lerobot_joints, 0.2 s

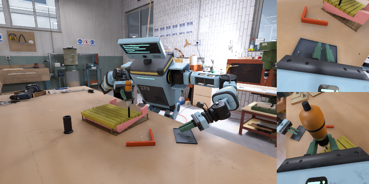R joints 108 0 -59 82 -125 61 12, 611 182 934, 43 72 -55, 86 -51 0, 35. L joints 109 88 -92 90 -24 52 -91, 512 450 792, 46 -74 -50, -85 -53 -1, 13. Torso joints 268. Base. Camera 1240 719 1153, -78 -59 -22, -60 80 0
{"right_j1.pos": 108.5, "right_j2.pos": -0.1, "right_j3.pos": -59.0, "right_j4.pos": 82.2, "right_j5.pos": -125.4, "right_j6.pos": 61.0, "right_j7.pos": 12.5, "right_grip.pos": 31, "left_j1.pos": 109.5, "left_j2.pos": 88.3, "left_j3.pos": -92.1, "left_j4.pos": 90.3, "left_j5.pos": -24.5, "left_j6.pos": 52.0, "left_j7.pos": -91.0, "left_grip.pos": 12, "t1.pos": 267.7, "forward.pos": 0.0, "left.pos": 0.0, "turn_left.pos": 0.0}

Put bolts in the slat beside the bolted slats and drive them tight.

{"right_j1.pos": 109.8, "right_j2.pos": -0.4, "right_j3.pos": -58.4, "right_j4.pos": 81.6, "right_j5.pos": -124.1, "right_j6.pos": 62.5, "right_j7.pos": 12.4, "right_grip.pos": 0, "left_j1.pos": 109.5, "left_j2.pos": 88.4, "left_j3.pos": -92.1, "left_j4.pos": 90.4, "left_j5.pos": -24.6, "left_j6.pos": 52.0, "left_j7.pos": -90.9, "left_grip.pos": 12, "t1.pos": 267.6, "forward.pos": 0.0, "left.pos": 0.0, "turn_left.pos": 0.0}
